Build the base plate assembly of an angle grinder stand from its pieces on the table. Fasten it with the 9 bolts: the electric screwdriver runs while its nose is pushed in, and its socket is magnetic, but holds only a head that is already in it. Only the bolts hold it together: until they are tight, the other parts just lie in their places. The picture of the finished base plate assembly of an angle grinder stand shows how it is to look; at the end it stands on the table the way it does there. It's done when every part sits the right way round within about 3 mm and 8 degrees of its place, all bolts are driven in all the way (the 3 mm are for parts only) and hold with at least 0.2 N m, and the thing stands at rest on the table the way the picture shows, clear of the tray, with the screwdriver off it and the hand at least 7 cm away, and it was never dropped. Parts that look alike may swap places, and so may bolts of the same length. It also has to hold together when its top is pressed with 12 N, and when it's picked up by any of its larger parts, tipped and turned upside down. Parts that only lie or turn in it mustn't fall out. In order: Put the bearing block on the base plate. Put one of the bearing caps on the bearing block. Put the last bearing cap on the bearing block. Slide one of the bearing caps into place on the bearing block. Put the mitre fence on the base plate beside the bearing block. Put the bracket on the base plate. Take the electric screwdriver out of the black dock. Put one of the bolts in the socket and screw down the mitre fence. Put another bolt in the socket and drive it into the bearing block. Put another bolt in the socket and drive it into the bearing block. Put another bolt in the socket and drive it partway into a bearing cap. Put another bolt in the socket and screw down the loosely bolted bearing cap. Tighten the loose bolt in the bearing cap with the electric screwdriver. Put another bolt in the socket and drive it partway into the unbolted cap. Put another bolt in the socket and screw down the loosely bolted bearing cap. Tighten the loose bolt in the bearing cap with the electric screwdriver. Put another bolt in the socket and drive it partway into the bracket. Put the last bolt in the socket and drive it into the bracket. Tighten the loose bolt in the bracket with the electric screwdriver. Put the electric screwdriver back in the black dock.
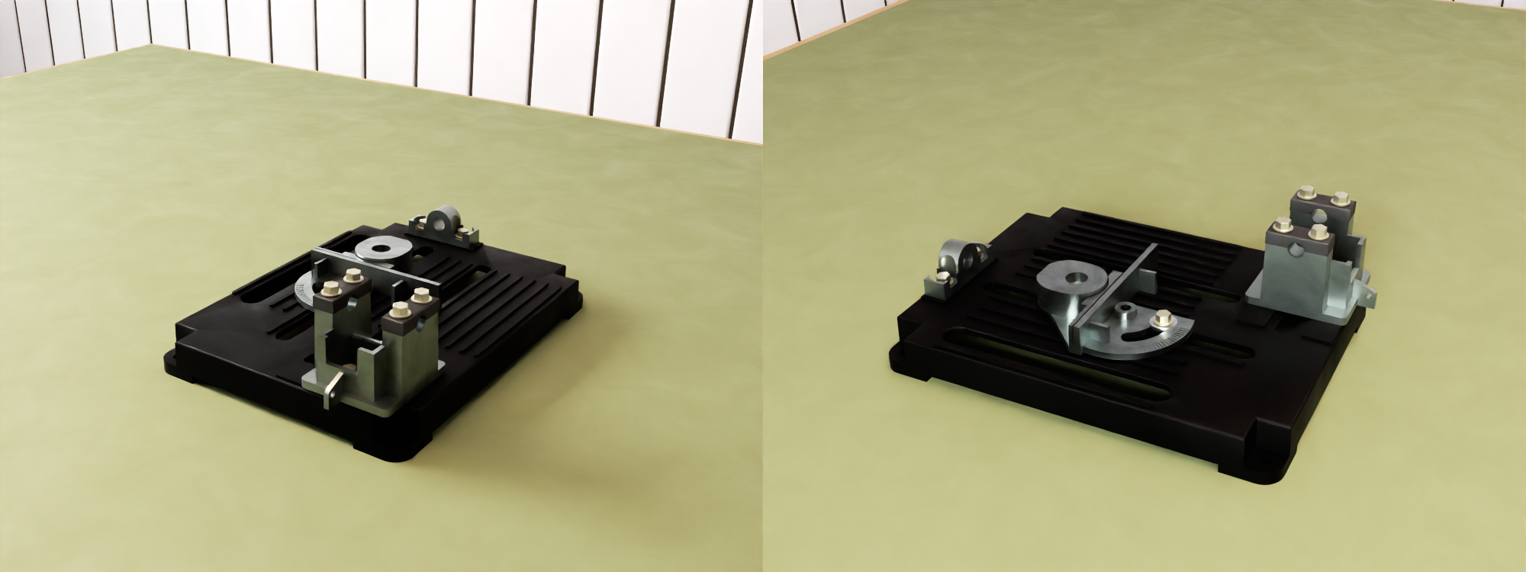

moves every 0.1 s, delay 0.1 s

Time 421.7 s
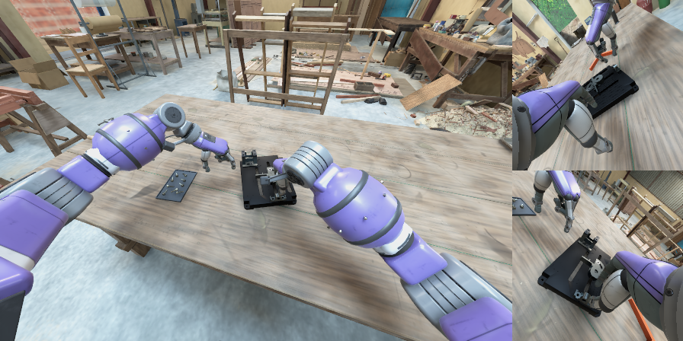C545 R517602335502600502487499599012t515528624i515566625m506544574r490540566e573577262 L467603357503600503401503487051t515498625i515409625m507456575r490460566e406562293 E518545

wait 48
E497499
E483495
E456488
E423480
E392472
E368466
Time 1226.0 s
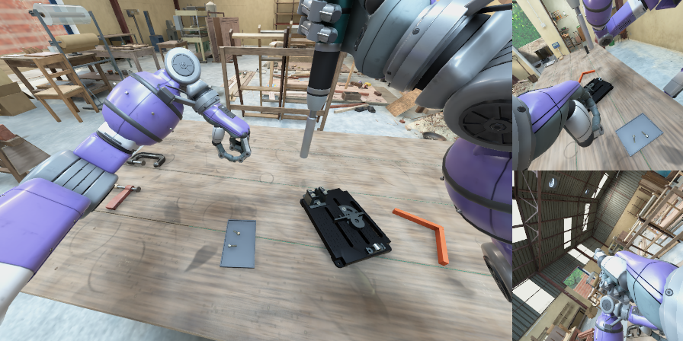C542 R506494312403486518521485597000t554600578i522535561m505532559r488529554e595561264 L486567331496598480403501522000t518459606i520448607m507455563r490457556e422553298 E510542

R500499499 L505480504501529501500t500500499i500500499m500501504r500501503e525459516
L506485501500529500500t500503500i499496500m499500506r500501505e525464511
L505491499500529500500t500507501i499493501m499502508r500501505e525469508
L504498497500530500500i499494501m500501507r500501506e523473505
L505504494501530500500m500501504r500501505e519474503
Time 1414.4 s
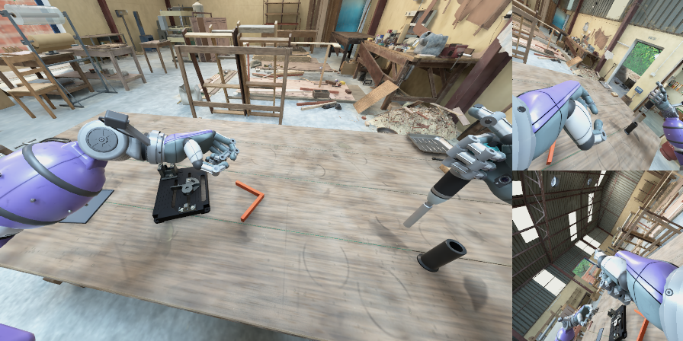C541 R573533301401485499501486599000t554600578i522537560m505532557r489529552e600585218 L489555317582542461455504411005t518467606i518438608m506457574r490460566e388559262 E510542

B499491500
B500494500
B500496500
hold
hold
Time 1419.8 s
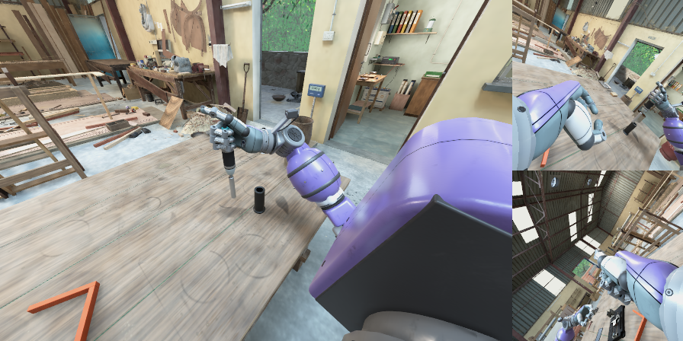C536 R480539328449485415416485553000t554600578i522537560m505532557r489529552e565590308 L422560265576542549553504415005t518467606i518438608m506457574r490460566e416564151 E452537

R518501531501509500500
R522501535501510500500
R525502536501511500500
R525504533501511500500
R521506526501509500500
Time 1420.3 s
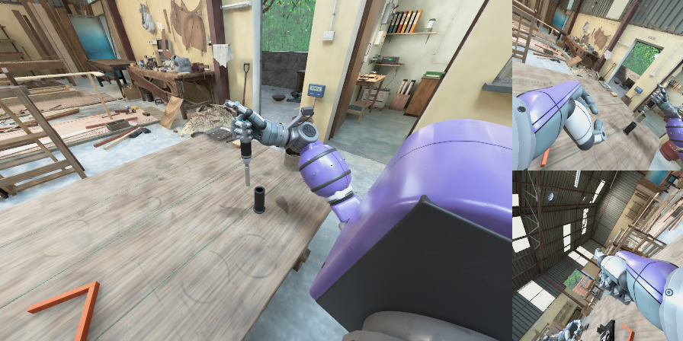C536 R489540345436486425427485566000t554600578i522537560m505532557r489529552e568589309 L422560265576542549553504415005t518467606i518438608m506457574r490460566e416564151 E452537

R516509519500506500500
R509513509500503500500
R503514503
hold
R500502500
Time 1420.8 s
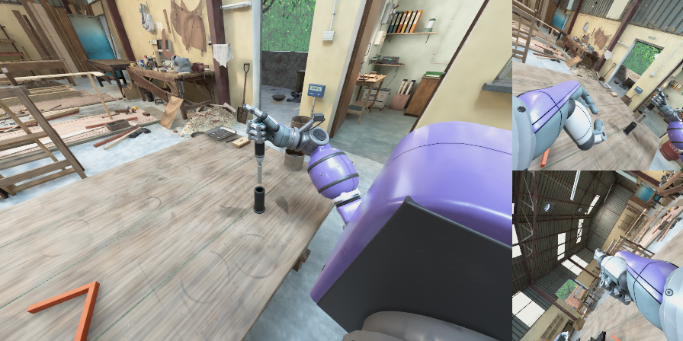C536 R496545354428485432434484573000t554600578i522537560m505532557r489529552e570590307 L422560265576542549553504415005t518467606i518438608m506457574r490460566e416564151 E452537

hold
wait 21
R500500499
R500503496
R500507494
R500512495
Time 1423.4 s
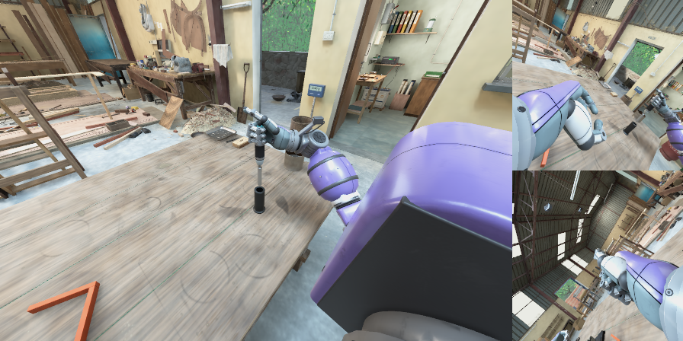C536 R496547353429485432433484573000t554600578i522537560m505532557r489529552e570590306 L422560265576542549553504415005t518467606i518438608m506457574r490460566e416564151 E452537

R500515498
R500518500
R500520500
R500522500
R500525500
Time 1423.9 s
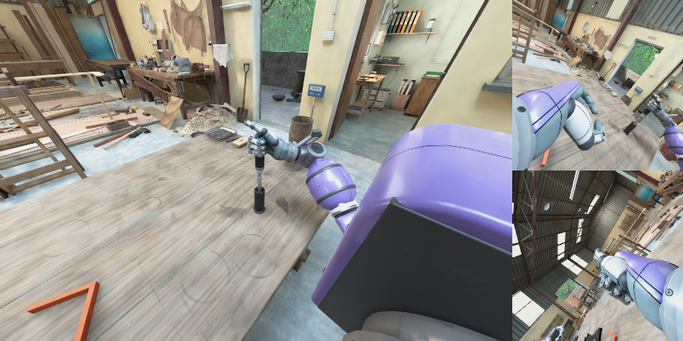C536 R496557352429485432433484573000t554600578i522537560m505532557r489529552e569594302 L422560265576542549553504415005t518467606i518438608m506457574r490460566e416564151 E452537

R500525500
R500524500
R500522499
R500518499
R499509499
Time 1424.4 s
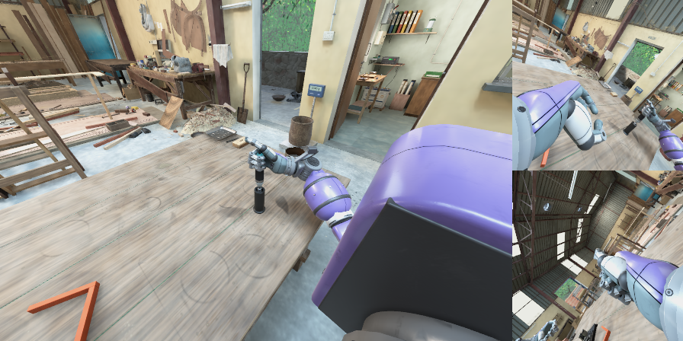C536 R496569352429485431433484573000t554600578i522537560m505532557r489529552e566597299 L422560265576542549553504415005t518467606i518438608m506457574r490460566e416564151 E452537

R499503500
R500500500501500499500
hold
hold
hold
R500501500
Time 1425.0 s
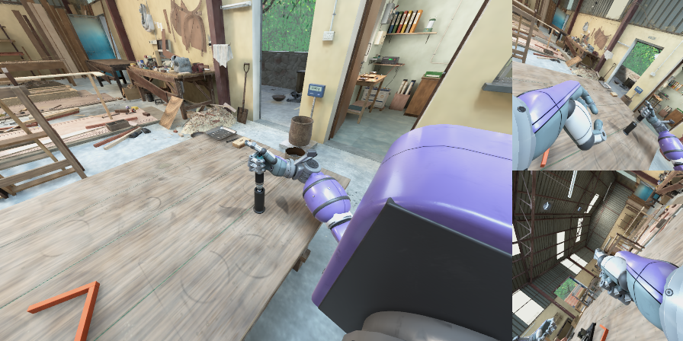C536 R496571352429486431433484573000t554600578i522537560m505532557r489529552e566597298 L422560265576542549553504415005t518467606i518438608m506457574r490460566e416564151 E452537

R500504500
R500505500
R500504500
R500503500
R500503500
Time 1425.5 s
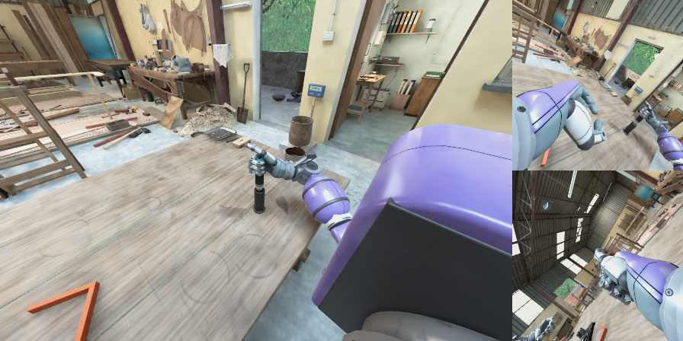C536 R496573352429486431433484573000t554600578i522537560m505532557r489529552e566597298 L422560265576542549553504415005t518467606i518438608m506457574r490460566e416564151 E452537

R500502500
R500501500
R500502500
R500502500
R500502499
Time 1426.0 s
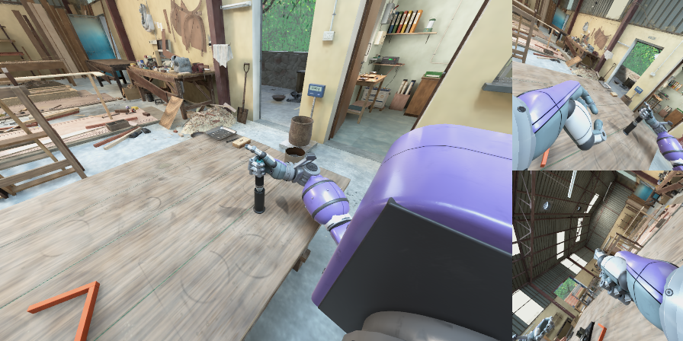C536 R496575352429485431433484573000t554600578i522537560m505532557r489529552e565598298 L422560265576542549553504415005t518467606i518438608m506457574r490460566e416564151 E452537

R500502499
R500503500
R500503500
R500502500
R500502500
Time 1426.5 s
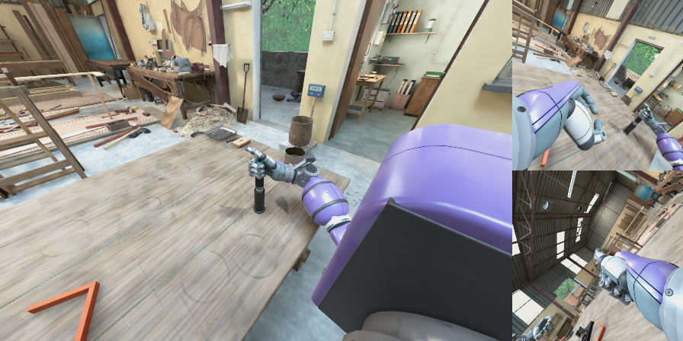C536 R496576352429486431433484573000t554600578i522537560m505532557r489529552e565598297 L422560265576542549553504415005t518467606i518438608m506457574r490460566e416564151 E452537

R500502501
R500503501
R500500500
hold
hold
hold
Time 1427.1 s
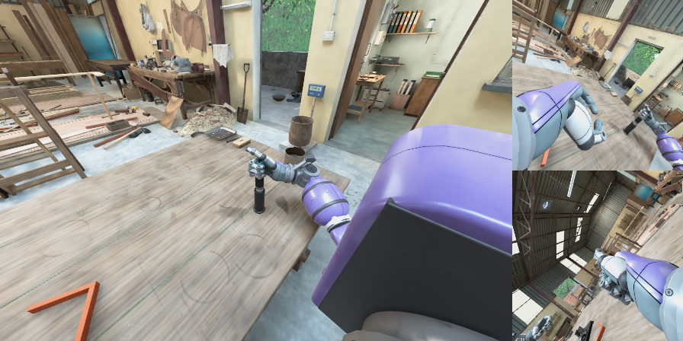C536 R496577352429486431433484573000t554600578i522537560m505532558r489529552e565598297 L422560265576542549553504415005t518467606i518438608m506457574r490460566e416564151 E452537

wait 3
Ri500500498m500503497
R501500501500500501500t502500501i500503511m500504513r500503513
Rt505498501i500517533m500517537r500516537
R500500500500500500500t507497501i501541542m499546550r498542549
Rt507497501i501537529m498548536r497548536
Rt506498501i501527511m499530514r498530514
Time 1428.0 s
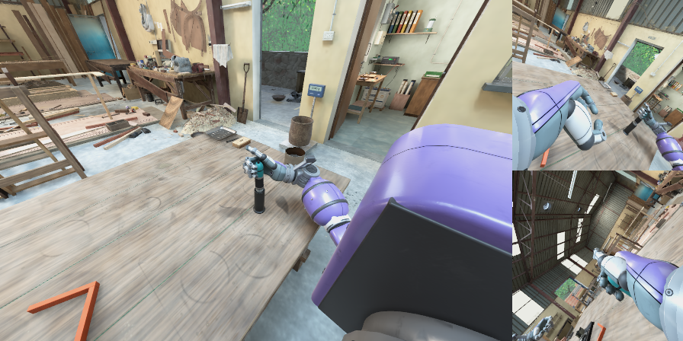C536 R496576352429485431433484573000t559598579i522553594m505549596r489545590e565598297 L422560265576542549553504415005t518467606i518438608m506457574r490460566e416564151 E452537

Ri500511502m501513503r500512503
Rr500504501
hold
hold
Rm500501500
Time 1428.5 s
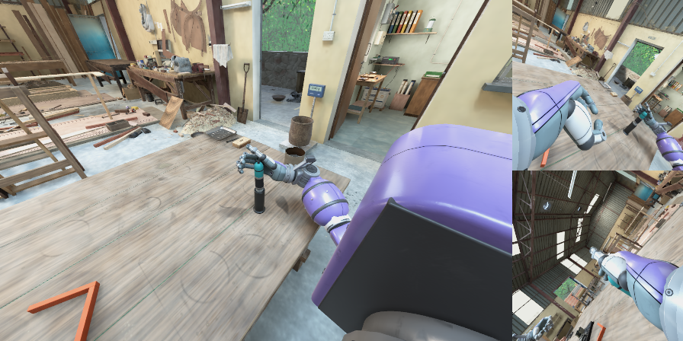C536 R496577352429485431433484573000t565596580i523581605m505583611r487578605e565598297 L422560265576542549553504415005t518467606i518438608m506457574r490460566e416564151 E452537

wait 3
R500500501
R501500505
R503500510
R504499512
R505499513
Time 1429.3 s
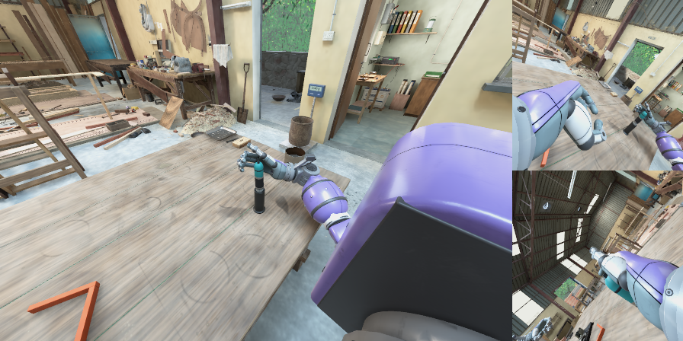C536 R497577355429485431433484573000t565596580i523581605m505584611r487578605e564597299 L422560265576542549553504415005t518467606i518438608m506457574r490460566e416564151 E452537

R505497515
R506495516
R508493518
R510492519
R509491519
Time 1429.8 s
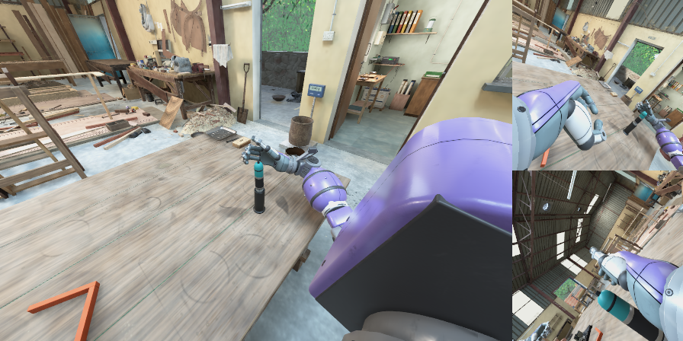C536 R501574364429485431433484573000t565596580i523581605m505584611r487578605e563593306 L422560265576542549553504415005t518467606i518438608m506457574r490460566e416564151 E452537

R507493516
R504496510
hold
hold
hold
hold
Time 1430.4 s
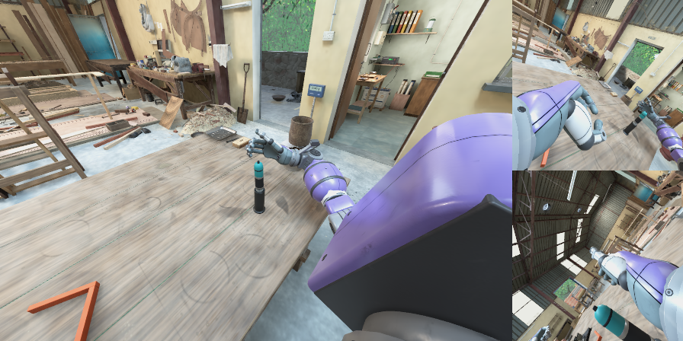C536 R503572369429485431433484573000t565596580i523581605m505584611r487578605e562588312 L422560265576542549553504415005t518467606i518438608m506457574r490460566e416564151 E452537

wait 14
E511500
E534500
E564501
E595502
E622503
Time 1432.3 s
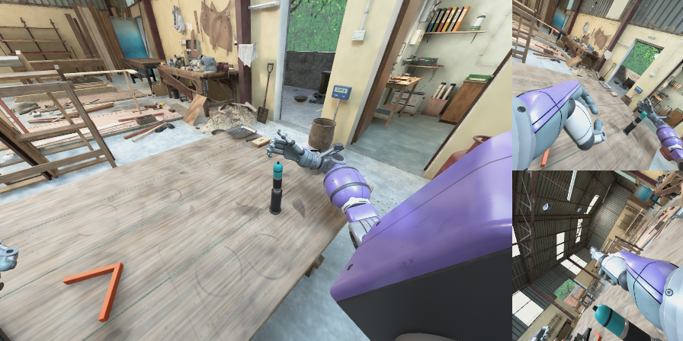C537 R514572372421485441443484580000t565596580i523581605m505584611r487578605e565588308 L420560278582542539542504409005t518467606i518438608m506457574r490460566e401564166 E461537

E643503
E657503
E661503
E656503
E642503
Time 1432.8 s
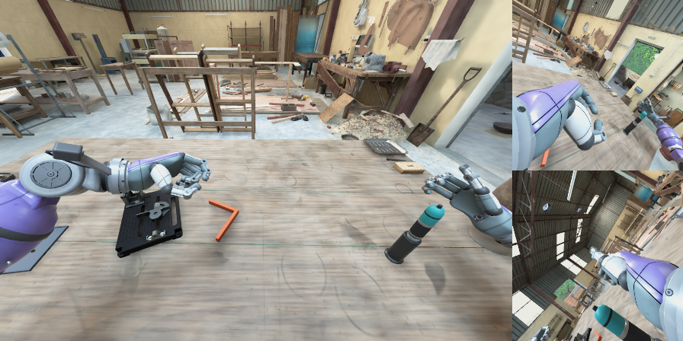C538 R604568317402485511513484598000t565596580i523581605m505584611r487578605e598584236 L472556313587542473468504405005t518467606i518438608m506457574r490460566e381561244 E506538

E622502
E594502
E561501
hold
hold
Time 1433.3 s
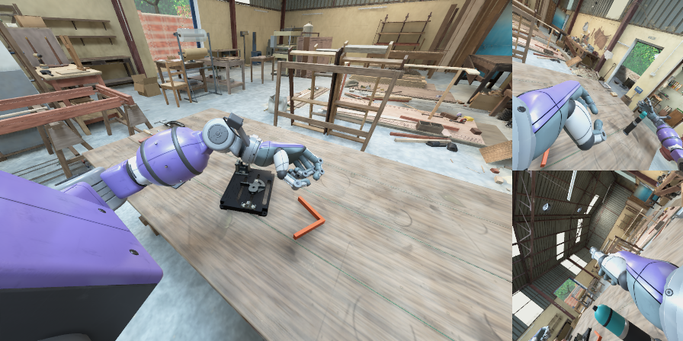C538 R640572240427485566568484572000t565596580i523581605m505584611r487578605e587588177 L530560313554542427419504442005t518467606i518438608m506457574r490460566e416565311 E538538

hold
hold
hold
hold
hold
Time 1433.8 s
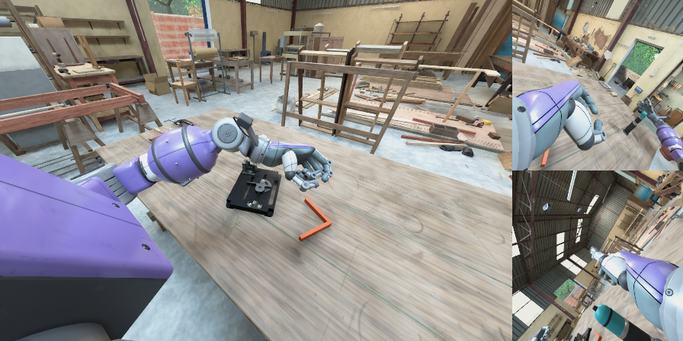C538 R641570234430485569571484569000t565596580i523581605m505584611r487578605e586587173 L534559312551542425416504445005t518467606i518438608m506457574r490460566e420563314 E540538

hold
hold
hold
hold
hold
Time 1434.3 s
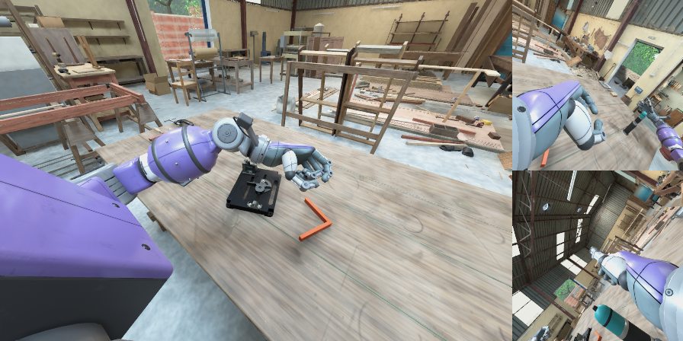C538 R641570234430485569571484569000t565596580i523581605m505584611r487578605e586587173 L534559312551542425416504445005t518467606i518438608m506457574r490460566e420563314 E540538

done
